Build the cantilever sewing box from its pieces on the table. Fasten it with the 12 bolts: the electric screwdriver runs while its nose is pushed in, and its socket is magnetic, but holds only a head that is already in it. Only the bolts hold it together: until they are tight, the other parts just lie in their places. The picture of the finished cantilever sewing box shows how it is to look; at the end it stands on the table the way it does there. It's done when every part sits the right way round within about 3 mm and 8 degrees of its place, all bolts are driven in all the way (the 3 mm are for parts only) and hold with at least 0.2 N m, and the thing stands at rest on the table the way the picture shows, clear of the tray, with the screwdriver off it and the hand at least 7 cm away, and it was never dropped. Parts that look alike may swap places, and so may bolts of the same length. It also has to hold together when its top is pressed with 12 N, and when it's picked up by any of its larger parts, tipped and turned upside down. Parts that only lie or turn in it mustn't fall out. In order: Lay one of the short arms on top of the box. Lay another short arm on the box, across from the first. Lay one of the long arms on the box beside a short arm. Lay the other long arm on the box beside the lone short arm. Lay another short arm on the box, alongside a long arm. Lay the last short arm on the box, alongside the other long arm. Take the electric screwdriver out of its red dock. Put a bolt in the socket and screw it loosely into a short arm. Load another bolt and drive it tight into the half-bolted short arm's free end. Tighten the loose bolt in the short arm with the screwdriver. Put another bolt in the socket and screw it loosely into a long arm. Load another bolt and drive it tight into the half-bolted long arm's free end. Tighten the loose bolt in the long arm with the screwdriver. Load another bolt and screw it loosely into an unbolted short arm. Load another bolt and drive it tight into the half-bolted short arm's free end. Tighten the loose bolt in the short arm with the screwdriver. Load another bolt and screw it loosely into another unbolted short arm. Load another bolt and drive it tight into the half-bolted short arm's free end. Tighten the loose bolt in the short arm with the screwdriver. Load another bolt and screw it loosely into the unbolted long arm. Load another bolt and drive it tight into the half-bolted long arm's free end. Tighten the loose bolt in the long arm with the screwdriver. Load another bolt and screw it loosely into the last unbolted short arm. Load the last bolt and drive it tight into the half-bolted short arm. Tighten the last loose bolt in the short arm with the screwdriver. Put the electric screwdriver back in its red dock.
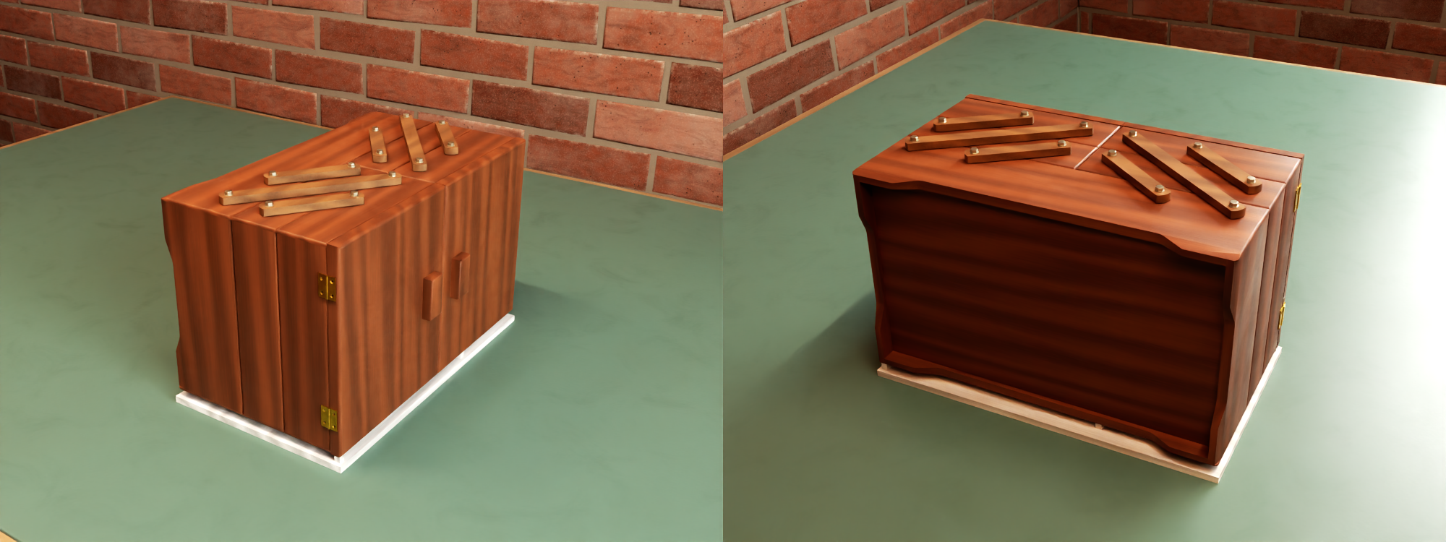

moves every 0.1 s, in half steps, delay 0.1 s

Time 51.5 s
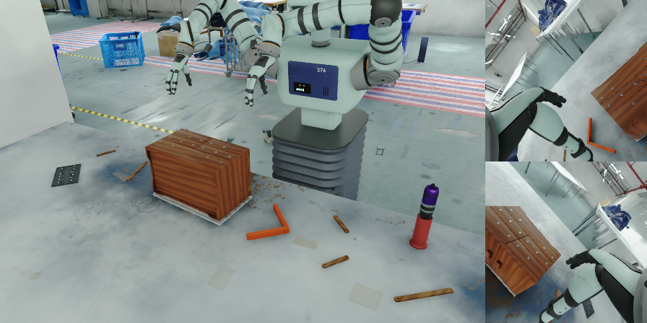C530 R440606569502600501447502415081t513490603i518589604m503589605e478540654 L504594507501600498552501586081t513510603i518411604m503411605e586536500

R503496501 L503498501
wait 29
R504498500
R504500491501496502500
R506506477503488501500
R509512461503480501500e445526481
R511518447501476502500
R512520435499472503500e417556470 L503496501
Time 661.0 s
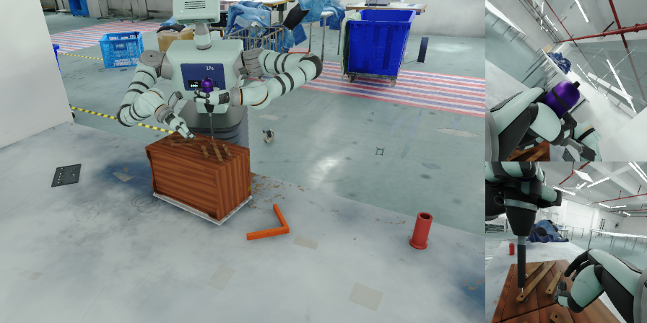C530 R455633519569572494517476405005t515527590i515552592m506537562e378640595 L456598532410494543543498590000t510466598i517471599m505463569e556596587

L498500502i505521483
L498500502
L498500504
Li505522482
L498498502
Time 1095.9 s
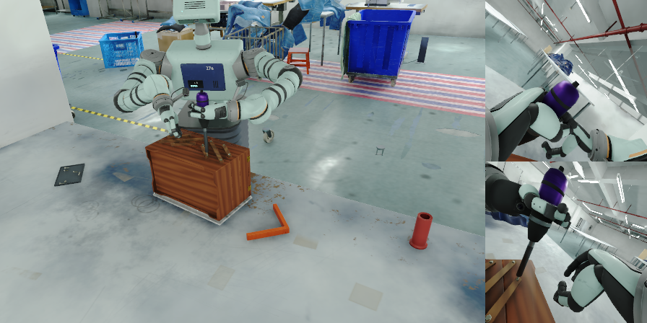C530 R445625504537589473501470405005t515527591i515552592m505536562e381622588 L454599507410496543543499590000t511463596i517474597m505463568e537602575

hold
Li503517487
hold
hold
L500496502i504519484
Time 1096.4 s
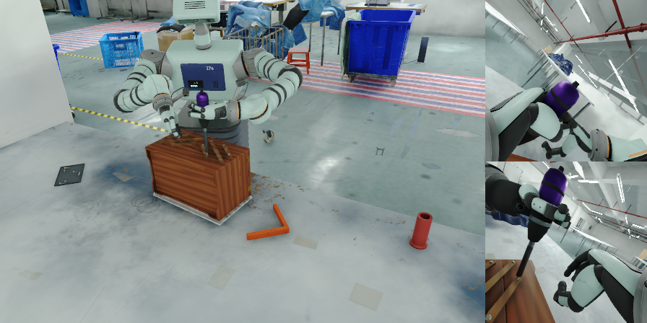C530 R445625504537589473501470405005t515527591i515552592m505536562e381622588 L454599507410496543543499590000t511463596i517473598m505463568e537602575

L500492502
L498490504
Li504518485
hold
hold
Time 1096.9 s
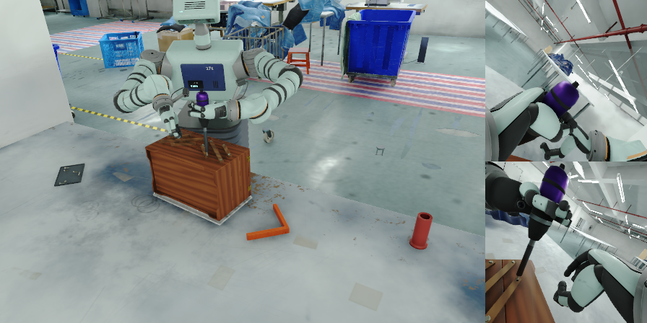C530 R445626503537589473501470405005t515527591i515552592m505536562e381622588 L454598507410495543543498590000t511463596i517474597m505463568e537602576

hold
L498496504i504517486
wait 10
Li503517487
hold
hold
Li504519484
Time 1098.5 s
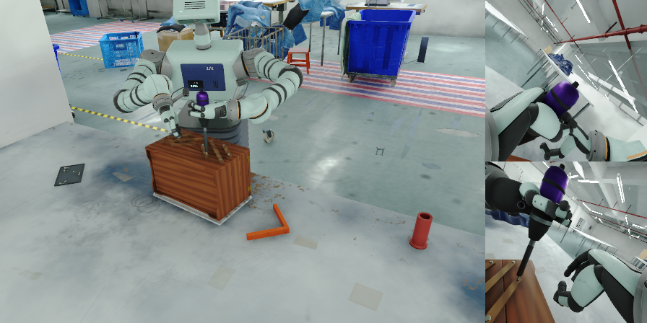C530 R445626504537589473501470405005t515527591i515552592m505536562e381622588 L454598507410495543543499590000t511463596i517473598m505463568e537602576

L496498504
hold
L498498504i504518485
L498498506
L498498506
hold
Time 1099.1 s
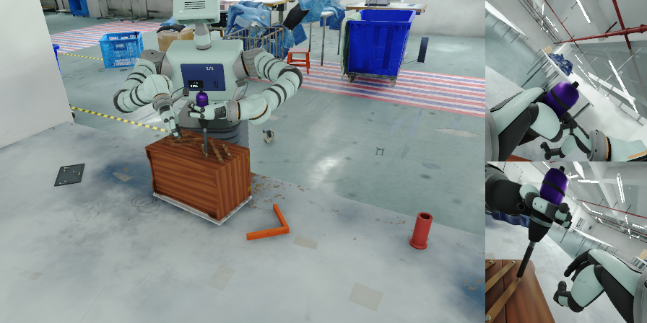C530 R445626504537589473501470405005t515527591i515552592m505536562e381622588 L454599507410495543543499590000t511463596i517474597m505463568e537602576

Li504517486
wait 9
Li503517487
hold
hold
Li504519484
hold
hold
Li504518485
hold
hold
L500498506
Li504517486
L500498506
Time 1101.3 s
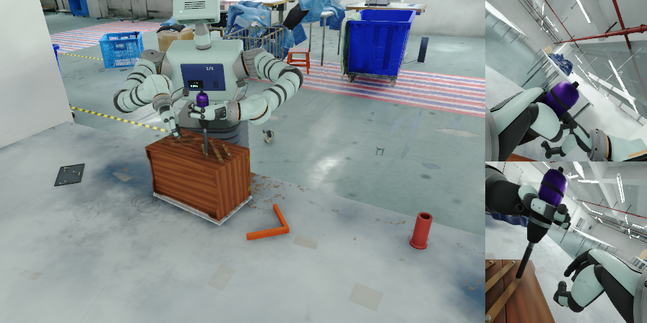C530 R445626504537589473501470405005t515527591i515552592m505536562e381622588 L454600507410495543543499590000t511463596i517474597m505463568e537602576

L500500506
L498500506
L498500504
L498502504
L498502502
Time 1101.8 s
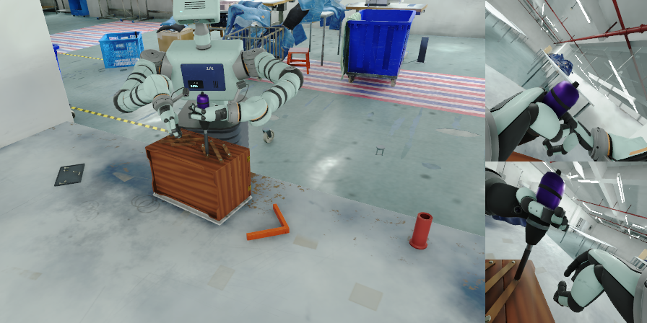C530 R445625504537589473501470405005t515527591i515552592m505536562e381622588 L455601507410495543543499590000t511463596i517474597m505463568e538603576

L500502498
L504500494
L504500494i503517487
L502500496
hold
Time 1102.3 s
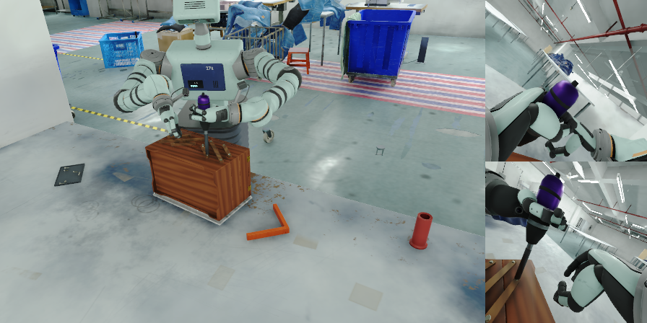C530 R445626504537589473501470405005t515527591i515552592m505536562e381622588 L455601506410495543543498590000t511463596i517473598m505463568e536603575

L498500506i504519484
L495500512
L495500512
Li504518485
hold
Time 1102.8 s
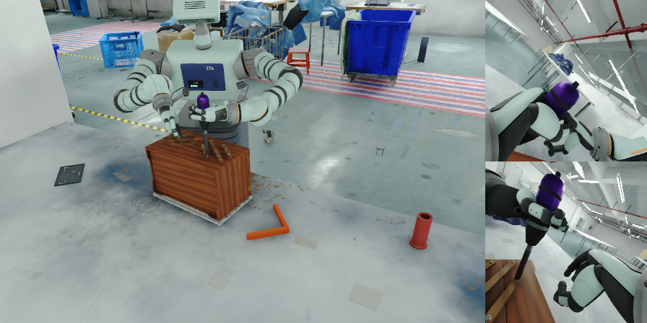C530 R445626504537589473501470405005t515527591i515552592m505536562e381622588 L455601507410496543543499590000t511463596i517474597m505463568e537603576

hold
Li504517486
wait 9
Li503517487
hold
hold
Li504519485
Li504519484
hold
hold
Li504518485
hold
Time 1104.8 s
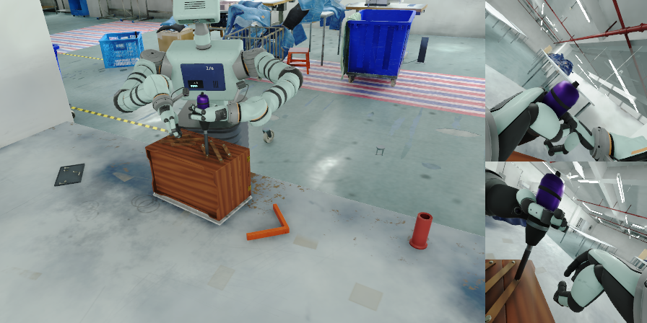C530 R445625504537589473501470405005t515527591i515552592m505536562e381622588 L455601507410496543543499590000t511463596i517474597m505463568e537603576

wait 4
Li503517486
L498502502
L498504502
L498506504i504517486
hold
hold
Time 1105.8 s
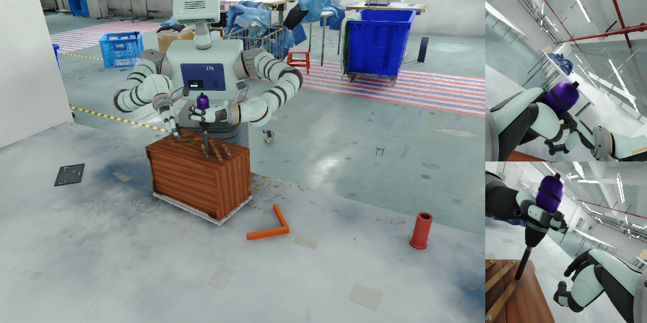C530 R445625504537589473501470405005t515527591i515552592m505536562e381622588 L454602507410496543543499590000t511463596i517474597m505463568e537603576

hold
hold
hold
hold
Li503517487
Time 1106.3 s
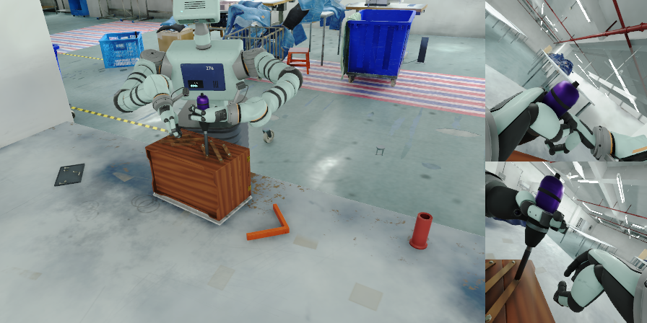C530 R445625504537589473501470405005t515527591i515552592m505536562e381622588 L454602507410496543543499590000t511463596i517474597m505463568e537603576

hold
hold
Li504519484
hold
hold
